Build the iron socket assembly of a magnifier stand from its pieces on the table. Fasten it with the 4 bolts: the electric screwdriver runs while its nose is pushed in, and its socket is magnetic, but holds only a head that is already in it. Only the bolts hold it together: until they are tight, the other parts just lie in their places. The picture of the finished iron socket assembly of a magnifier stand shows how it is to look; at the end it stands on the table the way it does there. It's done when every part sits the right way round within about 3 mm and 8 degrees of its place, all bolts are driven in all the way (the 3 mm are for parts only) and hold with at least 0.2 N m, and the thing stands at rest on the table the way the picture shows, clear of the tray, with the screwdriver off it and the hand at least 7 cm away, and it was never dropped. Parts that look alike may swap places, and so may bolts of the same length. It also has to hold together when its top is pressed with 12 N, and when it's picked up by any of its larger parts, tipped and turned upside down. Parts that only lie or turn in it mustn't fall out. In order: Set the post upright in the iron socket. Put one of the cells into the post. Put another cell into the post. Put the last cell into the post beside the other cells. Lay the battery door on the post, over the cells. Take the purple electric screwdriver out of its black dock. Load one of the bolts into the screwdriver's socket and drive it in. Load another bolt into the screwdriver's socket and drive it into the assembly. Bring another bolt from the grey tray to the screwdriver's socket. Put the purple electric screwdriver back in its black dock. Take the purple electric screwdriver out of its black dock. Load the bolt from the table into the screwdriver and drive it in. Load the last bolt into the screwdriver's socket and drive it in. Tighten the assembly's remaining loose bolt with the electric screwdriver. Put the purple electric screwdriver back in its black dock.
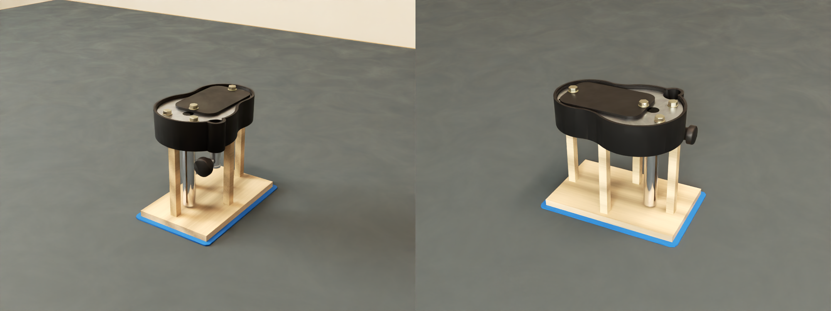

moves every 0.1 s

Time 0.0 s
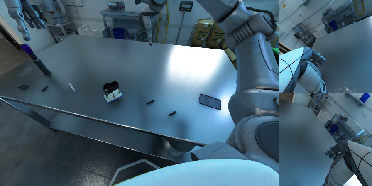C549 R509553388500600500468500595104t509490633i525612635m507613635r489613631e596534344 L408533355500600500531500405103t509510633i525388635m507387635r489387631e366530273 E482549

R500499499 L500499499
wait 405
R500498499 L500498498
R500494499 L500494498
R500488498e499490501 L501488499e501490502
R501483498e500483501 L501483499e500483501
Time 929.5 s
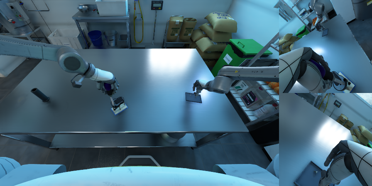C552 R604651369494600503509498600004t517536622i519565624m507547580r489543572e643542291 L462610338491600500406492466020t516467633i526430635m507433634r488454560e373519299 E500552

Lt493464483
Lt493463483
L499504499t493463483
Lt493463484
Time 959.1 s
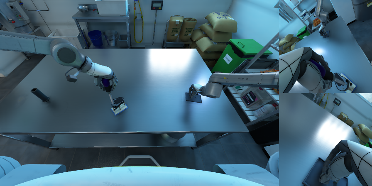C552 R601662370494600504511497599000t519545622i520557622m507549568r488546560e641552295 L462602337492600501406492466020t516467633i527430635m507432634r488454560e371516295 E500552

R499498499t500505498 L507496500498500499500t493463483
R499495498t500505498 L516493502496500498500t493463483
R497492498499503501500t500505498 L527489505494500497500t493463483
R494490497498507502500t500505498 L536487506493499496500t493463483
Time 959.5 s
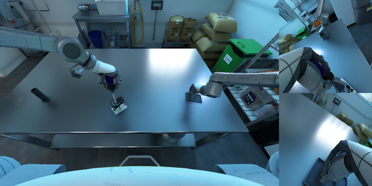C552 R601661370494600503513498599000t519545622i520557622m507549568r488546560e641551294 L469600339494600495406493467020t516467633i527430635m507432634r488454560e375517300 E500552

R489490494497511504500t500505498 L541486505491500495500t493463483
R485491492495515506500t500505498 L543486504491500495500t493463483
R484493492495517506500t500505498 L543488505492500495500t493463483
R483494492495517506500t500505498 L542489506492500494500t493463483
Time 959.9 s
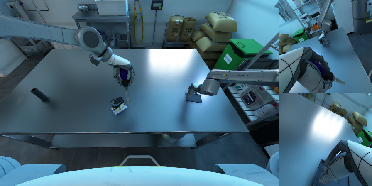C552 R595657367486599499533505594000t519545622i520557622m507549568r488546560e641551295 L487595341500598481406494467020t516467633i527430635m507432634r488454560e387518312 E500552

R484494491494517506500t500505498 L541489507491499494500t493463483
R483493490493516506500t500505498 L539490506491499494500t493463483
R483493491493516505500t500505498 L533492504493500495500t493463483
R482493491492516505500t500505498 L524495502495500496500t493463484
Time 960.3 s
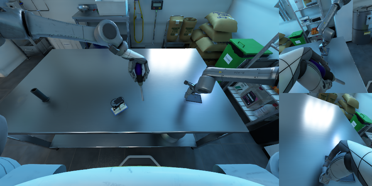C552 R587655363477597495555518582000t519545622i520557622m507549568r488546560e639552297 L505591343508595468405497468020t516467633i527430635m507432634r488454560e398523321 E500552

R482493492492516505500t500505498 L513497501t493463483
R483493492492516505500t500505498 Lt493463483
R482493492491516504500t500505498 Lt493463483
R482493492491516504500t500505498 Lt493463483
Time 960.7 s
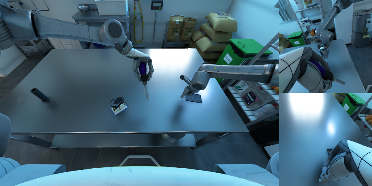C552 R580652360468594490571531563000t519545622i520557622m507549568r488546560e636553301 L508590344510594466405498468020t516467633i527430635m507432634r488454560e401524323 E500552

R482493492491516504500t500505498 Lt493463483
R483494491490516504500t500505498 Lt493463483
R483494490490515504500t500505498 Lt493463483
R483494490490515504500t500505498 Lt493463483
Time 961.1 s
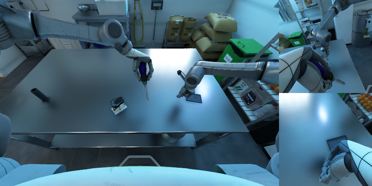C552 R572650356459590486581543539000t519545622i520557622m507549568r488546560e633554305 L508590344510594466405498467020t516467633i527430635m507432634r488454560e401524323 E500552

R483494491489515504500t500505498 Lt493463483
R482495491488515504500t500505498 Lt493463483
R483495491488515503500t500505498 Lt493463483
R483494490488514503500t500505498 Lt493463483
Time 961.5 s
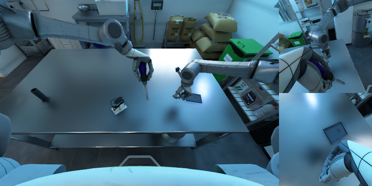C552 R564648352451585481585552511000t519545622i520557622m507549568r488546560e629557308 L508590344510594467405498467020t516467633i527430635m507432634r488454560e401524323 E500552

R483494491488514503500t500505498e489505510 Lt493463483
R484495491488513503500t500505498 L500498498t493463483
R484494492487513503500t500505498 Lt493463483
R484493491486513502500t500505498 Lt493463483
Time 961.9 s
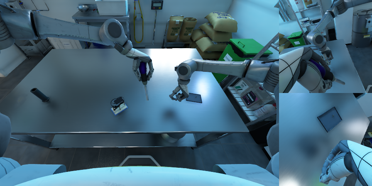C552 R557645349443579477582555484000t519545622i520557622m507549568r488546560e625559311 L509590344510594467405498467020t516467633i527430635m507432634r488454560e401524323 E500552

R483493491486513502500t500505498 Lt493463483
R483494491486513502500t500505498 Lt493463483
R483495491486512502500t500505498 Lt493463483
R483495491486512502500t500505498 Lt493463483
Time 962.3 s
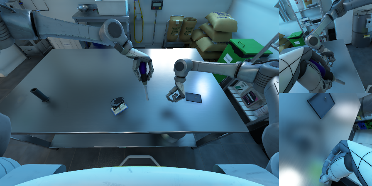C552 R550642345436572473575550457000t519545622i520557622m507549568r488546560e621563314 L509590344510594467405498467020t516467633i527430635m507432634r488454560e401524323 E500552

R483495491486512502500t500505498 Lt493463483
R484494491485511502500t500505498 Lt493463483
R483494491484511502500t500505498 Lt493463483
R482494491485511502500t500505498 Lt493463483
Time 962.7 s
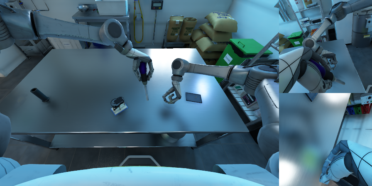C552 R542640341429564470564540434000t519545622i520556622m507549568r488546560e617568316 L509590344510594467405498467020t516467633i527430635m507432634r488454560e401524323 E500552

R483494491485511501500t500505498 Lt493463483
R484494491484510501500t500505498 Lt493463483
R483494490483509502500t500505498 Lt493463483
R483494491483509501500t500505498 Lt493463483
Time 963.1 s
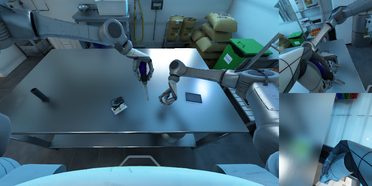C552 R535637338424555467552522418000t519545622i520556622m507549568r488546560e614575317 L509590344510594467405498467020t516467633i527430635m507432634r488454560e401524323 E500552

R483495490483509501500t500505498 Lt493463483
R483495490484509501500t500505498 Lt493463483
R483495490483508501500t500505498 Lt493463483
R483495490483508501500t500505498 Lt493463483
